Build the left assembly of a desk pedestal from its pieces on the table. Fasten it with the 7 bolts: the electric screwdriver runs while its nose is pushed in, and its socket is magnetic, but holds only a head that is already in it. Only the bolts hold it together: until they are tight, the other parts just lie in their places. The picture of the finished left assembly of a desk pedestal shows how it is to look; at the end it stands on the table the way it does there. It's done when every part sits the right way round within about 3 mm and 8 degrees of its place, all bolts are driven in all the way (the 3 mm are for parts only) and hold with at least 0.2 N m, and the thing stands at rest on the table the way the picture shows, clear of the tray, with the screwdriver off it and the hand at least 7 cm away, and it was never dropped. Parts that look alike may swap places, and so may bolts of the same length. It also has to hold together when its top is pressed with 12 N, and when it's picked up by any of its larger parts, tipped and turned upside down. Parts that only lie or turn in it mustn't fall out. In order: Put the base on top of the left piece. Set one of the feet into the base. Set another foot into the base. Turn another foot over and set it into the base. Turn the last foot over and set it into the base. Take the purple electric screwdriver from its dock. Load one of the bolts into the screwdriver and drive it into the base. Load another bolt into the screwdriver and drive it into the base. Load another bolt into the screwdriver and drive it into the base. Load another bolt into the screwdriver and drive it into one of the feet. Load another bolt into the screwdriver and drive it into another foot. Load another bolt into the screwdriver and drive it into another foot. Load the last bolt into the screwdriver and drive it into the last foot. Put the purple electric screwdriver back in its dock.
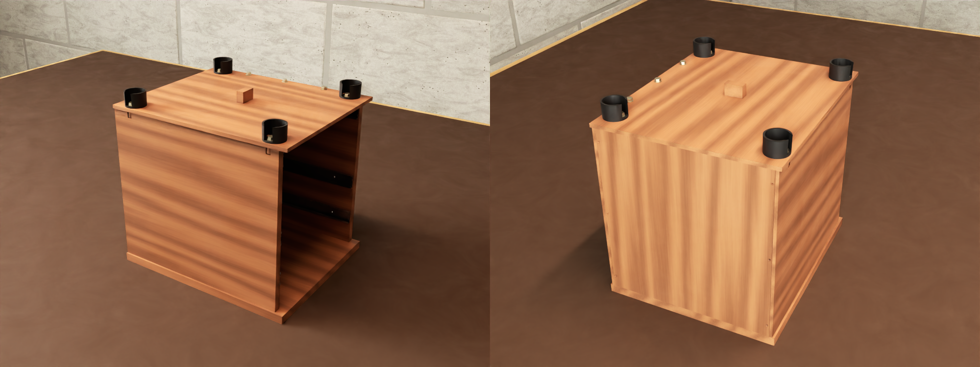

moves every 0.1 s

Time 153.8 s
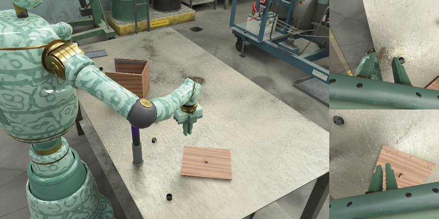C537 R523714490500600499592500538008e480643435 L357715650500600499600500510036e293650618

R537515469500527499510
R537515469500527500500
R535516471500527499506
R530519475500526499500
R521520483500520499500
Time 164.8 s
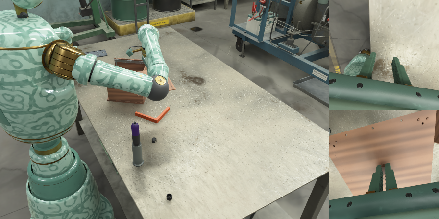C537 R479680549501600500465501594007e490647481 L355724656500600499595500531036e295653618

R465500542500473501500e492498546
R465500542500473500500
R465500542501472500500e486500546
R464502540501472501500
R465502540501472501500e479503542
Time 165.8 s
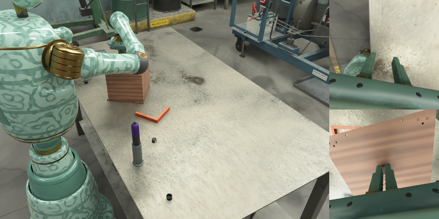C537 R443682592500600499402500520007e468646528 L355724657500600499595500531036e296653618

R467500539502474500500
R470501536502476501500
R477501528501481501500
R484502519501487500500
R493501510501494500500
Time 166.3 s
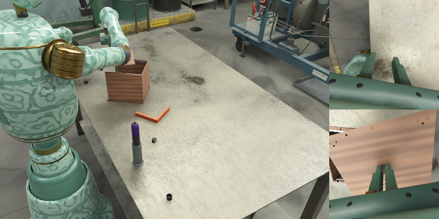C537 R430682609500600499402500482007e449645541 L355724657500600499595500531036e296653617

hold
R501500500
R500500499
R500500499500500500500
B500501498
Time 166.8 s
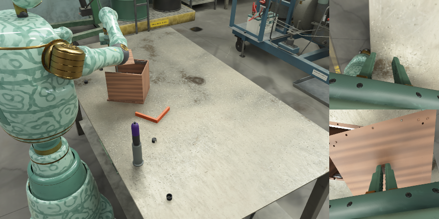C537 R429682610500600500402500480007e448645542 L355724657500600499595500531036e296653617

B501508488
B504518473
B507529456
R499500502 B509538443
B510544434
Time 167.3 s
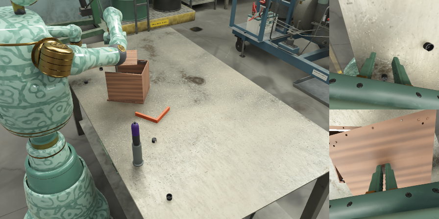C537 R435682610500600500400500494007e445645541 L368724667500600499598500518036e303653634

B511547430
B511546431
B509541438
B507533450
B505524465
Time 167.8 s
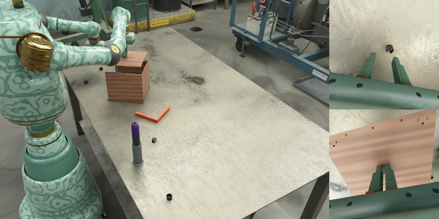C537 R445682610500600500401500516007e439645540 L391724680500600498600500496036e321653662

B503512482
hold
hold
hold
hold
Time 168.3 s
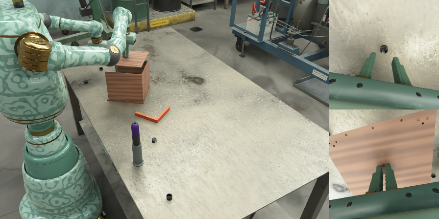C537 R446682610500600500402500518007e439645540 L394724680500600499600500494036e324653666

hold
hold
hold
hold
hold
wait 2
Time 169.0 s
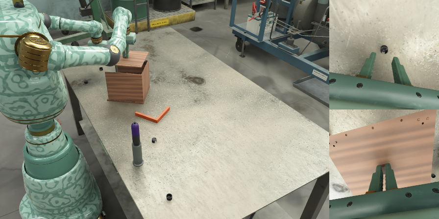C537 R446682610500600500402500517007e439645540 L394724681500600499600500495036e324653666

R499498500 L500493499
R498496501 L500483499
R497503501500499500500 L498491500
R497515501 L496514500500499500500
R498522500 L496529499
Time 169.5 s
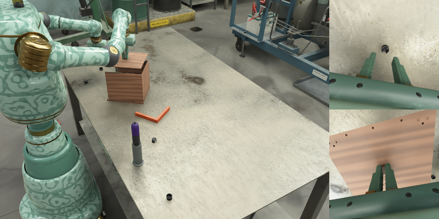C537 R445686610500600500401500517007e438646540 L393725680500600499600500495036e324653666

R499518500 L499526500
R500511499 L499516500
L500506499
hold
hold
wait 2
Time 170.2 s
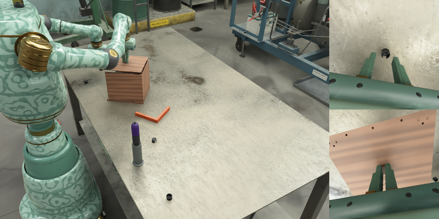C537 R445690610500600500401500517007e436649540 L393731680500600499600500495036e325656664

hold
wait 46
Re505496498
Re512486495
Re516478494
Re515473495
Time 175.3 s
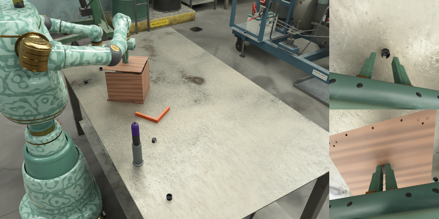C537 R445690610500600500401500517007e440644538 L393731680500600499600500495036e325656664

Re513472496
Re511471497
Re509471499
Re506470500
Re504472501
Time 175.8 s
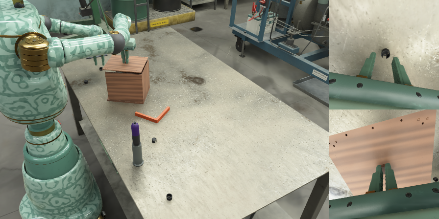C537 R445690610500600500401500517007e445629538 L393731680500600499600500495036e325656664

hold
hold
hold
hold
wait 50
R500501499
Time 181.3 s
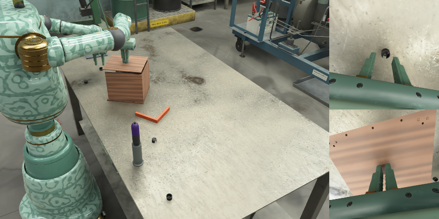C537 R445690610500600500401500517007e446626538 L393731680500600499600500495036e325656665

R501503498
R501504498
R501503499
R500503500
R500504500
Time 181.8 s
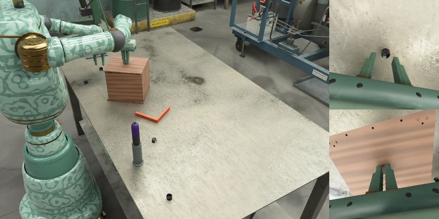C537 R445692610500600500401500517007e446627538 L393731680500600499600500495036e325656665

R500505499500500500500
R500505499
R500499500
hold
hold
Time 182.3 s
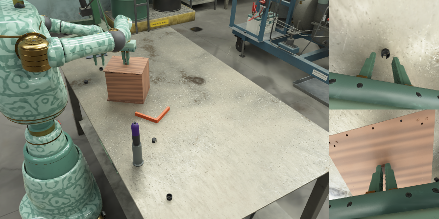C537 R446692610500600500401500517007e446627538 L393731680500600499600500495036e325656665

R499500499
hold
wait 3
R500500499
R500500498
R500501497
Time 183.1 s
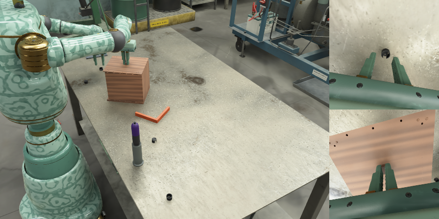C537 R445692610500600500401500517007e446627538 L393731680500600499600500495036e325656665

R500501497
R500501497
hold
R500500499
R499501499
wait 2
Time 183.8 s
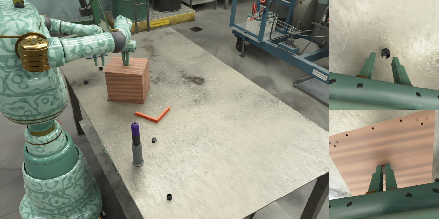C537 R446693609500600500401500517007e447627537 L393731680500600499600500495036e325656665

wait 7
R499501499
R499503499
R499504500
R499505500
R500499499
hold
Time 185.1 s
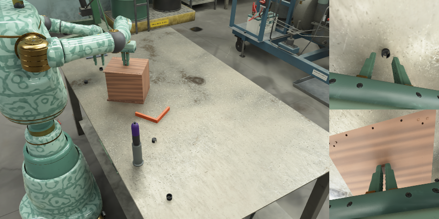C537 R446693609500600500401500517007e446628537 L393731680500600499600500495036e325656665

hold
hold
hold
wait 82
R499500500
R499501500
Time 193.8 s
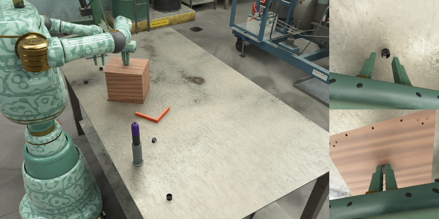C537 R446693609500600500401500517007e447628537 L393731680500600499600500495036e325656665

R499503500
R500504500
hold
hold
R500503500
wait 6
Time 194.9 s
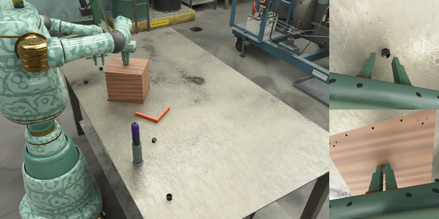C537 R446693609500600500401500517007e446628537 L393731680500600499600500495036e325656665

Re498518498
hold
hold
hold
hold
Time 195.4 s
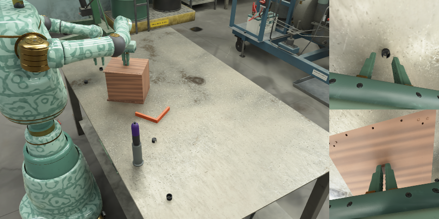C537 R446693609500600500401500517007e446632537 L393731680500600499600500495036e325656665

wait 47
L500501500
R499501500 L502506499500501500500
R499500500500500500515 L503512499500502500500
L503514499
R499498500 L501514499
